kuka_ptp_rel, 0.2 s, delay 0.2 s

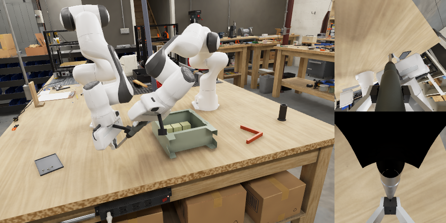R joints -7 13 11 146 25 16 -80, 528 -329 95, 10 17 -98, 87 -50 0, 0. L joints 36 49 3 68 48 64 -135, 596 -212 210, -35 -61 -71, 56 -75 36, 37. Camera 1413 -333 582, -89 26 -37, 30 95 -5

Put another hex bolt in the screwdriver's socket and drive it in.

L: GRIP(27.1)
